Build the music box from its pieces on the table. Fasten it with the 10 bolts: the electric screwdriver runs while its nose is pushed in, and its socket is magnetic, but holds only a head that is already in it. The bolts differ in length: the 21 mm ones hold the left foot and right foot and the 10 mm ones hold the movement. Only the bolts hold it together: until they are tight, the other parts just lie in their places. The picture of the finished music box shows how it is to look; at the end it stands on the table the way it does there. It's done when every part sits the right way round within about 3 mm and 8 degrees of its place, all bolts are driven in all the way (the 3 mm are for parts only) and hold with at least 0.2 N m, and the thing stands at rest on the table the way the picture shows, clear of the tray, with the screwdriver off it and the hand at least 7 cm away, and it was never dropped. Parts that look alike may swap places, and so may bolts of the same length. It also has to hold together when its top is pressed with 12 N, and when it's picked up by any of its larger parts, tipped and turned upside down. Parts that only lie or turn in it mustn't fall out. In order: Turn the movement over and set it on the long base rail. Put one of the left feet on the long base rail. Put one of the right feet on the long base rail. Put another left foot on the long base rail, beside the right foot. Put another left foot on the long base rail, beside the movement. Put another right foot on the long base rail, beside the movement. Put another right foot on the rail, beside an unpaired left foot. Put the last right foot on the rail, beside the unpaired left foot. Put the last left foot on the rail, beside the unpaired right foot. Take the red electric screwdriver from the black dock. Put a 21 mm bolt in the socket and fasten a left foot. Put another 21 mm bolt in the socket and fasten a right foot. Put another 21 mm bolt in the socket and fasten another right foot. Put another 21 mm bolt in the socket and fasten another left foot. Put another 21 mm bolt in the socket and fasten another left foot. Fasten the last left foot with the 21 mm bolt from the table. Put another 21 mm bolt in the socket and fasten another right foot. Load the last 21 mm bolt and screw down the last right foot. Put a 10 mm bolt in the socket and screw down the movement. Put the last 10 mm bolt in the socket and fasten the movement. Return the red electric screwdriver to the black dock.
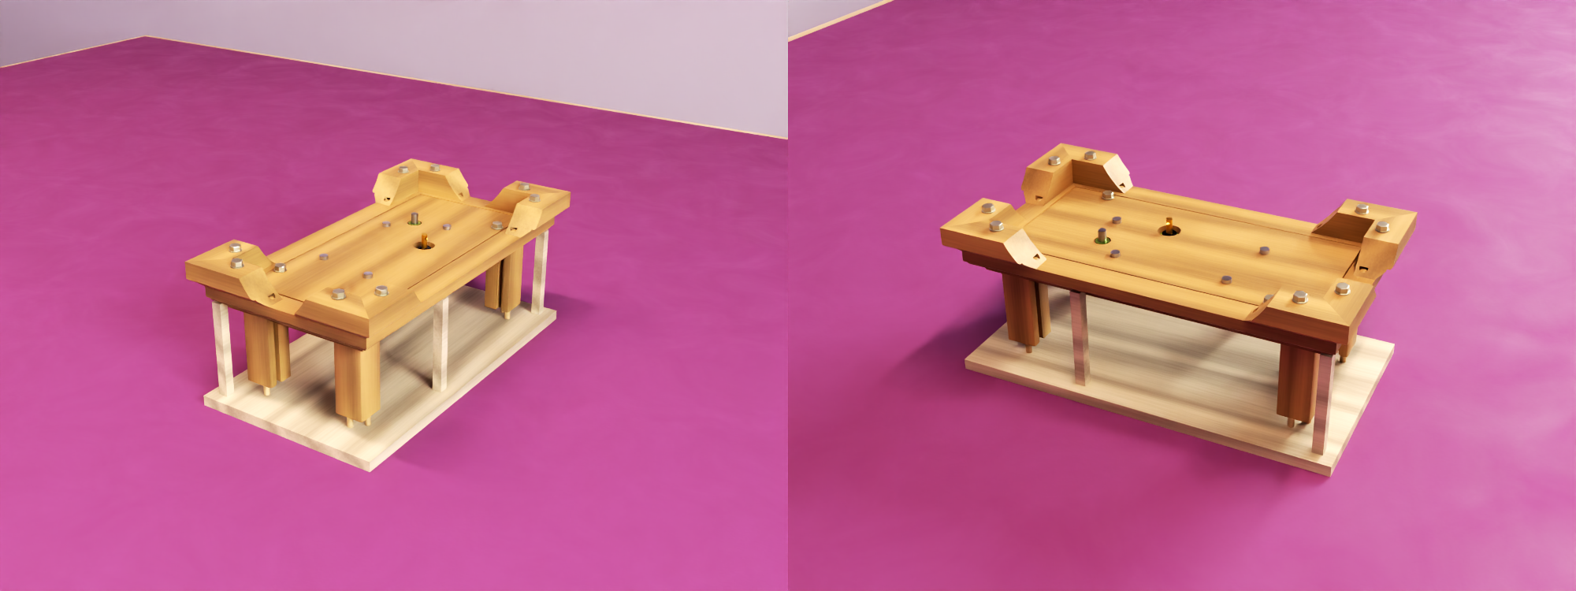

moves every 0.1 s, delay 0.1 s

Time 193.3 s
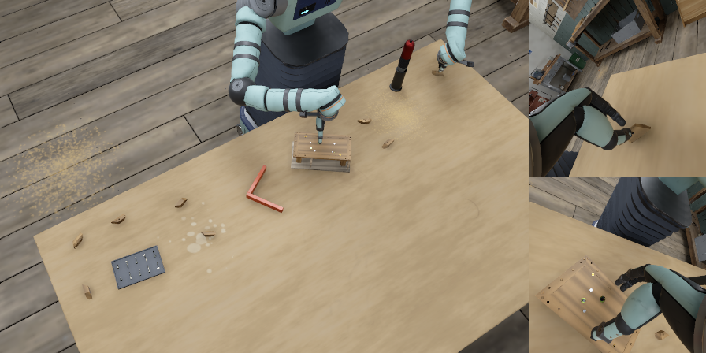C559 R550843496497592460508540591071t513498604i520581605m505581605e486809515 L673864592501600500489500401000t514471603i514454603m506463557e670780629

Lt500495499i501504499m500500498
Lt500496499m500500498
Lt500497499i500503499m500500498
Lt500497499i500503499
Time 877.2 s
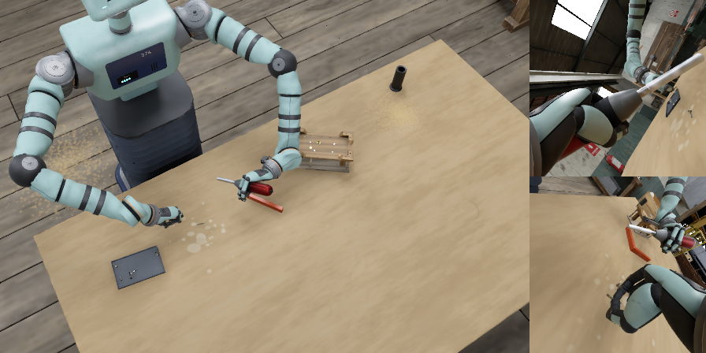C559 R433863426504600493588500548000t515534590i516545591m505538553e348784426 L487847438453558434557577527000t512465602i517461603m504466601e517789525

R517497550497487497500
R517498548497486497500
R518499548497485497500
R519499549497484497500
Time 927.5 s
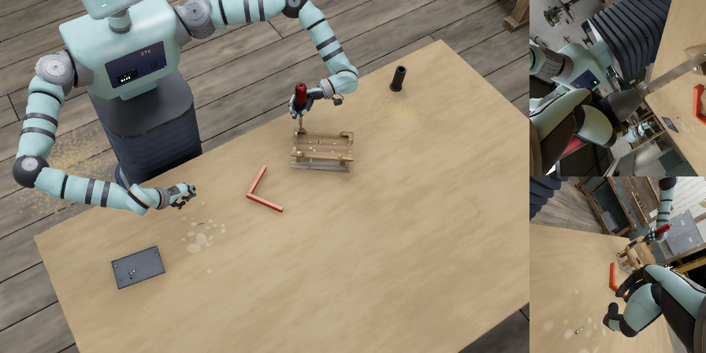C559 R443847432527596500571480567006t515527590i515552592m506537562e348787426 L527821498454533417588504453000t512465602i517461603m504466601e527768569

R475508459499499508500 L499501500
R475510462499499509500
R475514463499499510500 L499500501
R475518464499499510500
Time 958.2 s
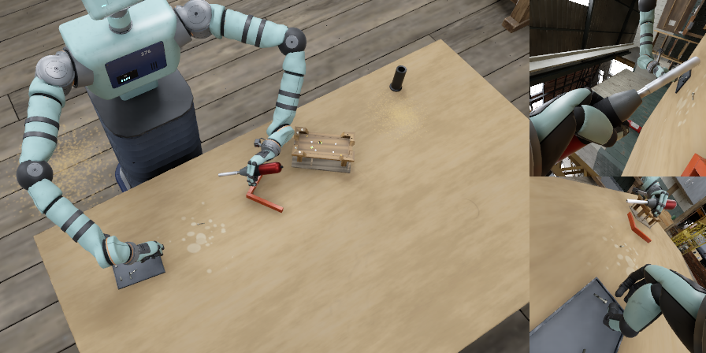C559 R417867397499600499588502548006t515527590i515552592m506537563e349792427 L495847451478559423546576546000t513466602i518461603m505466601e525787546

R499505504500495500500
R499509506500493500500
R499509505500493500500
R499508504500495500500
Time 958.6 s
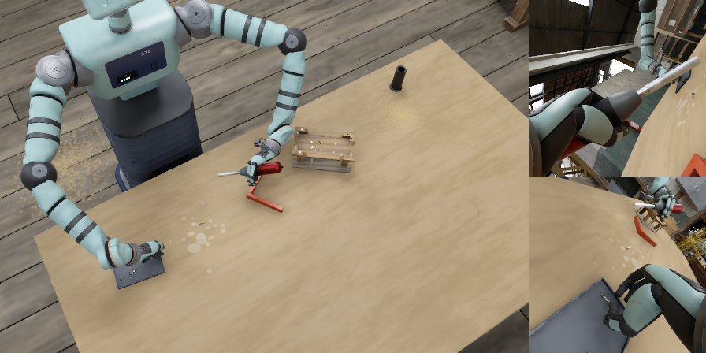C559 R417871399498600499584502555006t515527590i515552592m506537563e351794427 L495847451478559423546576546000t513466602i518461603m505466601e525787546

R499507502
R499506502
hold
Ri499501501
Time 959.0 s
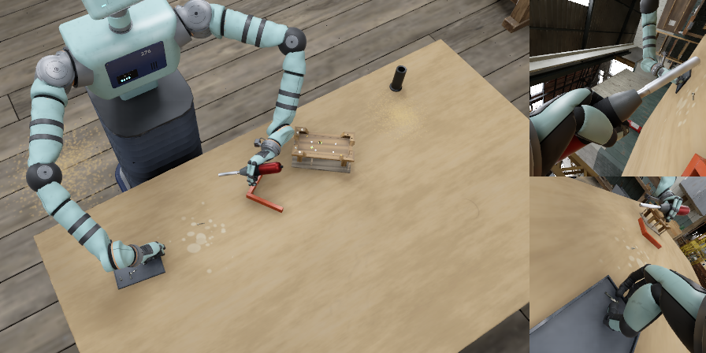C559 R417874399499600500582501557005t515527590i515551590m506537563e353797428 L495847451478559422546576546000t513466602i518461603m505466601e525787546

hold
Rt500502500
Rt500504499i500499500m500500499
R498502500t500506498i500497500m500500497
R497502500t501506497i501496499
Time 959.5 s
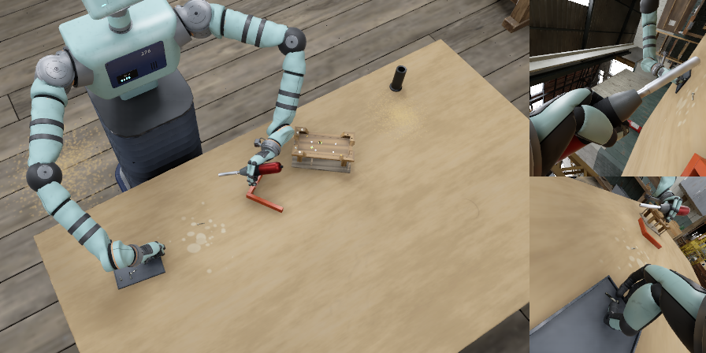C559 R417874399499600500582501557003t515529590i515551590m506537562e353797428 L495847451478559423546576546000t513466602i518461603m505466601e525787546

Rt500503499i500498500m500500497
R497502500t500503499i500498500m500500497
R496502500i500497500
R496503499t500502500m500500497
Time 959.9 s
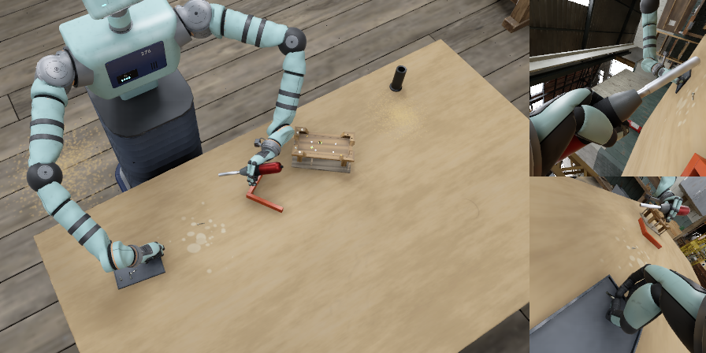C559 R417874399499600500582501557000t515534588i516549589m506537558e353797428 L495847451478559422546576546000t513466602i518461603m505466601e525787546

R496503499t501502500
Ri501496499m500500497
Ri500497500
Rt500502499i501496499m500500498
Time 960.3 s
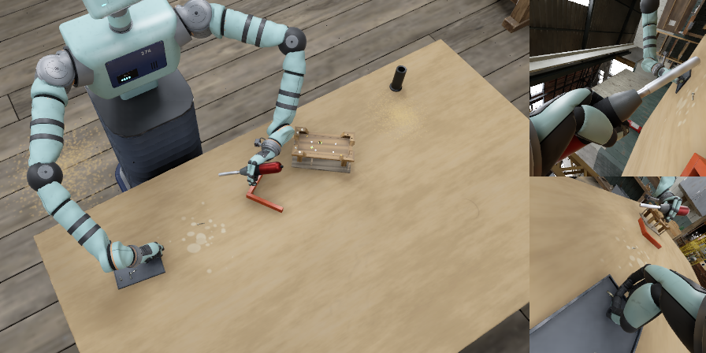C559 R417874399499600500582501557000t516535588i516548590m506537555e353797428 L495847451478559422546576546000t513466602i518461603m505466601e525787546

Rm500501498
hold
R496504500
hold
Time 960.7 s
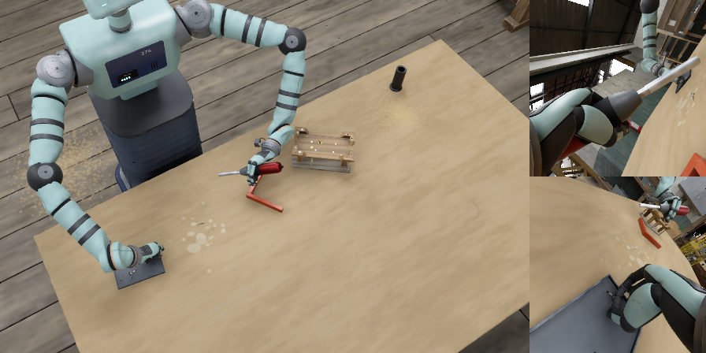C559 R417874399499600500582501557000t515535588i516548590m506538553e353797428 L495847451478559422546576546000t513466602i518461603m505466601e525787546

R496503500
R497501500
R497498500
R497495500i500496499
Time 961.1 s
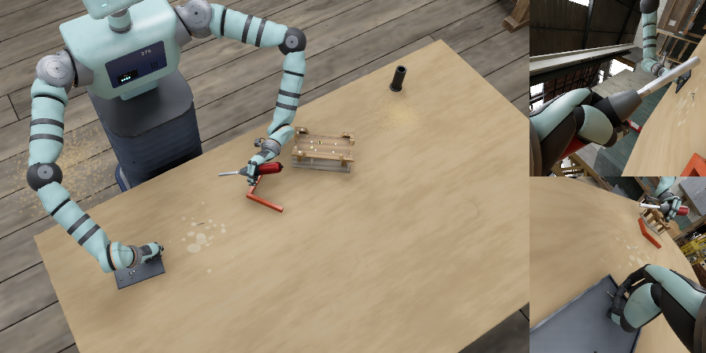C559 R417874399499600500582501557000t515535588i516548590m506538553e353797428 L495847451478559423546576546000t513466602i518461603m505466601e525787546

R498492501t500503499i500496499
R499489502
R499488502i501496498
R499489501t501504498i501495498
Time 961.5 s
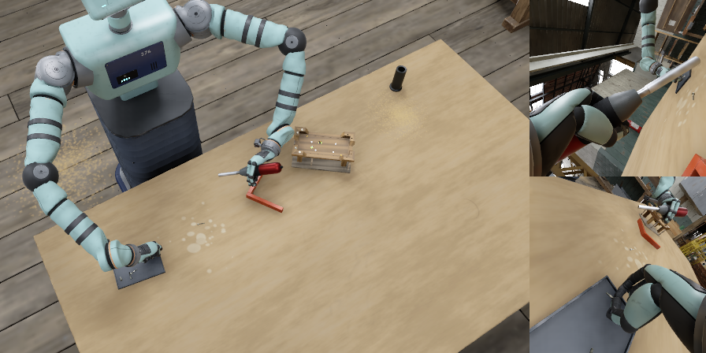C559 R416871398498600499582502557000t515535589i516547591m506538553e351795428 L495847451478559423546576546000t513466602i518461603m505466601e525787546

R499491501
hold
R499497501t501505498
R499498501t500505498
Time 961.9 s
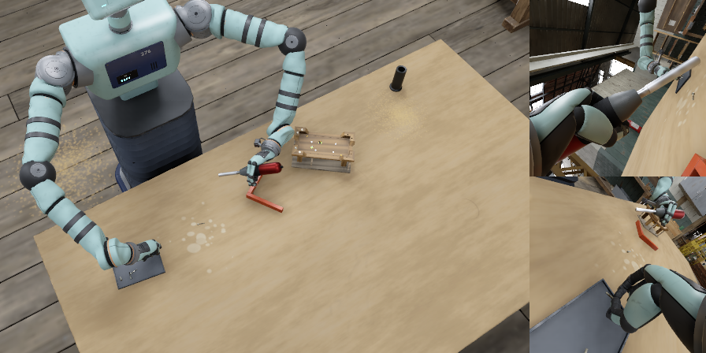C559 R416868398498600499582502557000t515535589i516546591m506538553e350793427 L495847451478559423546576546000t513466602i518461603m505466601e525787546

Li497520488
Ri501495497
hold
Rt501505497
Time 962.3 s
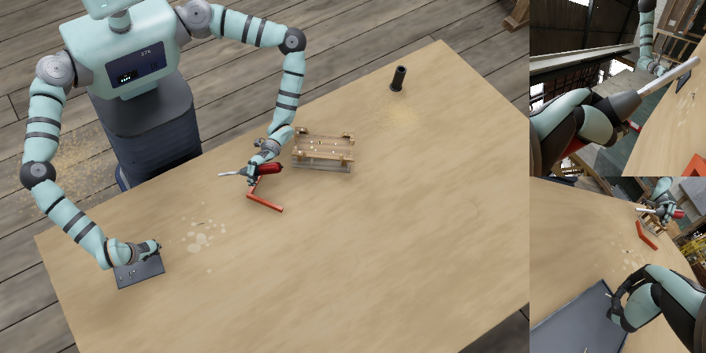C559 R416868398498600499582502557000t515535590i516546591m506538553e350793427 L495847451478559423546576546000t513465602i518460603m505466601e525787546

hold
Li497521487
hold
R500498502
R503495508499498499500
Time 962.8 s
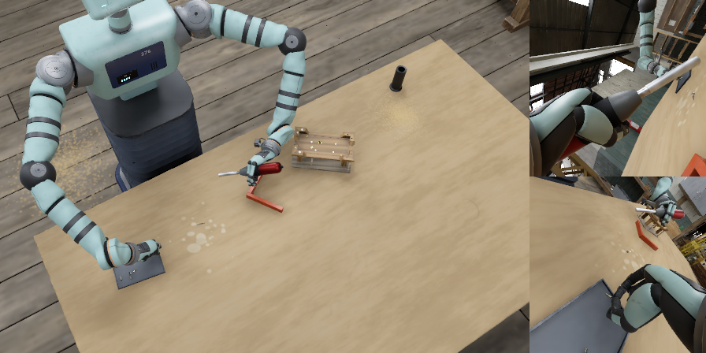C559 R416868398498600499582502557000t515535590i516546591m506538553e350793427 L495847451478559423546576546000t513465602i518460603m505466601e525787546

R506492516499496499500
R511491526499494499500
R515490535499491498500
R518490541499489497500
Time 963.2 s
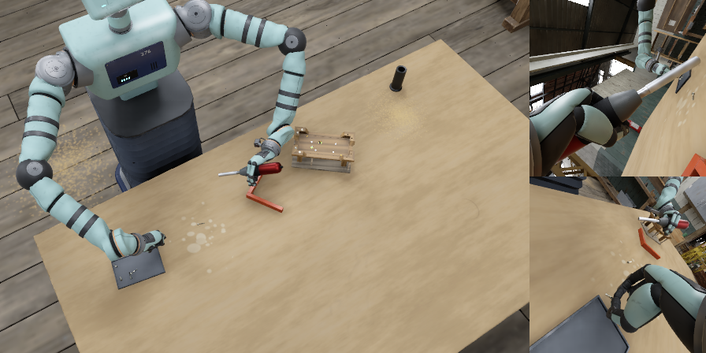C559 R421866407500600498577502563000t515535590i516546591m506538553e349791427 L495847451478559423546576546000t513465602i518460603m505466601e525787546

R519492544499488496500
R518495546499487496500
R518497545498486496500
R518497545498485496500
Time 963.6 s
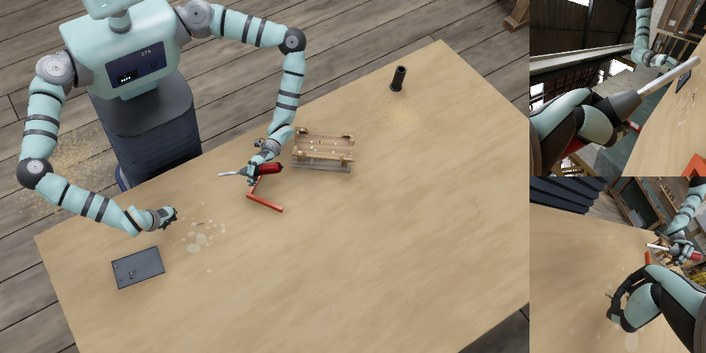C559 R430863426506600495564500577000t515535590i516546591m506538553e350789427 L495847451478559423546576546000t513465602i518460603m505466601e525787546

R518498545498485496500
R519499544498485496500
R520498543498484496500
R521498542498484496500
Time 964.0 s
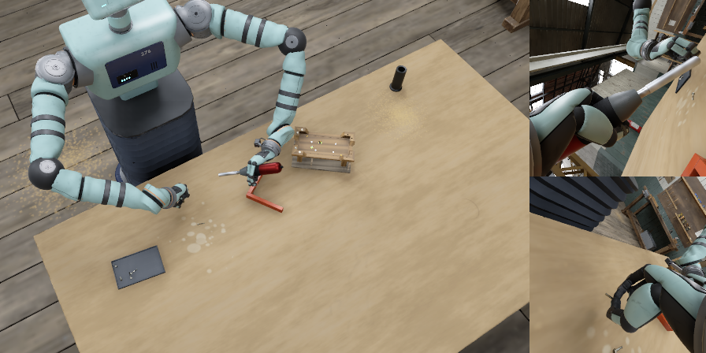C559 R439863445513599494544500590000t515535590i516546591m506538553e357790427 L495847451478559423546576546000t513465602i518460603m505466601e525787546

R522498540499484496500
R523498534498484496500
R525498528498484496500
R524499518498487496500
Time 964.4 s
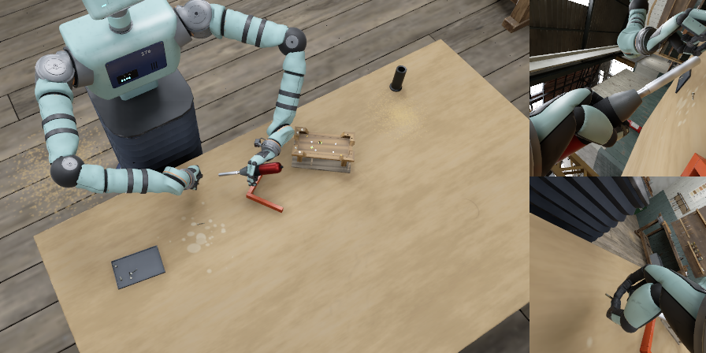C559 R450863461520598495521501598000t515535590i516546591m506538553e371791430 L495847451478559423546576546000t513465602i518460603m505466601e525787546

R521499509499490497500
R516497503499495498500
R512494500
R509493499
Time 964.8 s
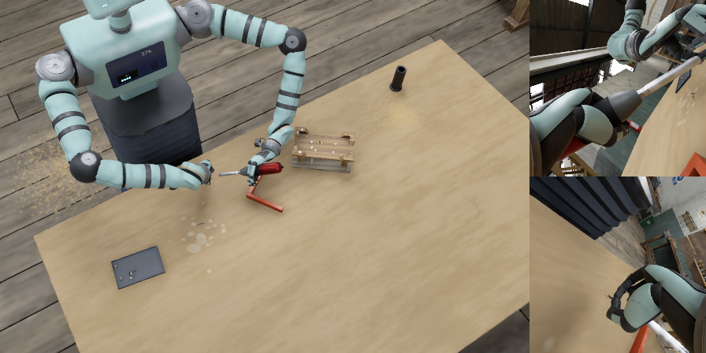C559 R460863464524597496508502600000t515535590i516546591m506538553e382793434 L495847451478559423546576546000t513465602i518460603m505466601e525787546

R508493500
R505495500
R501497501
hold
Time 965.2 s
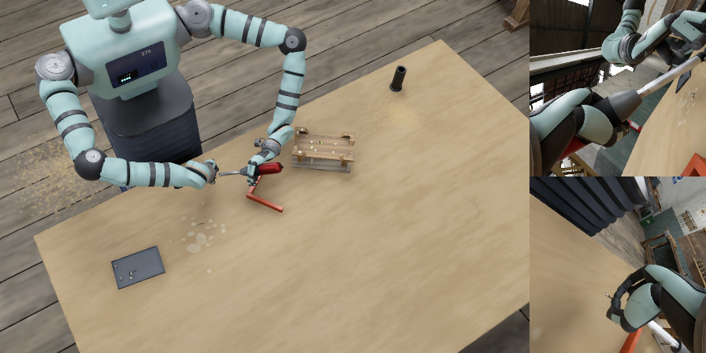C559 R463861464524597496509502600000t515535590i516546591m506538553e385792435 L495847451478559423546576546000t513465602i518460603m505466601e525787546

hold
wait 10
Rt502506497
hold
hold
